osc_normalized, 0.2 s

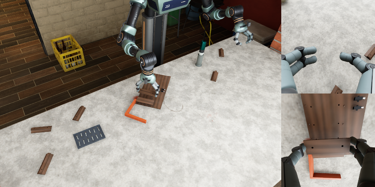R 493 -471 58, 1 1 -100, 76 65 1, 98, tips 0 -59 146, 12 56 147, -12 56 146. L 546 291 162, 69 -12 -71, -17 -99 0, 47, tips 0 33 130, 12 -31 131, -12 -32 131. Base. Camera 1258 -1000 964, -60 38 -70, 53 85 0

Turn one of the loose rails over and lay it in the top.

[-0.004, 0.004, -0.056, 0.010, 0.003, 0.003, -0.31, 0.000, 0.000, 0.000, 0.000, 0.000, 0.000, 0.000, 0.000, 0.000, 0.000, 0.000, 0.000, 0.000, 0.000, 0.000, 0.24, 0.000, 0.000, 0.000, 0.000, 0.000, 0.000, 0.000, 0.000, 0.000, 0.000, 0.000, 0.000]
